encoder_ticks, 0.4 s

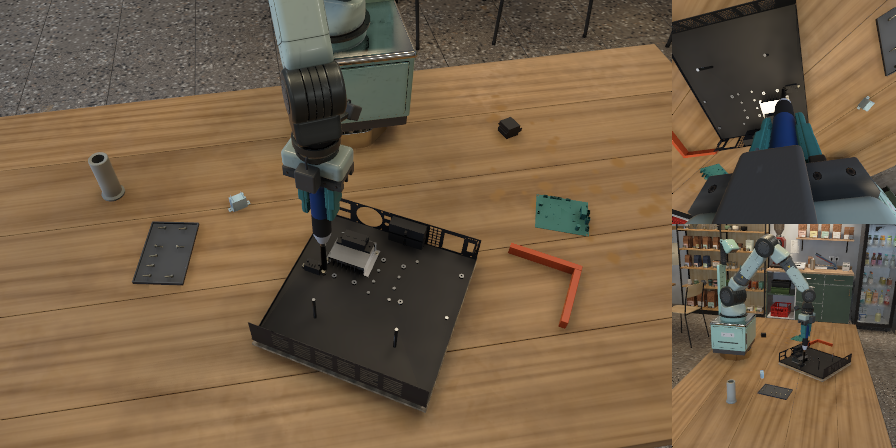R joints 28 34 22 113 -20 37 40, 434 -109 205, -1 0 -100, -53 -85 0, 32. Camera 1050 -164 892, -64 8 -76, 15 99 -2
2365,2432,2302,3332,1820,2474,2498,32

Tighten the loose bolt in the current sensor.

2366,2435,2300,3334,1819,2470,2497,22
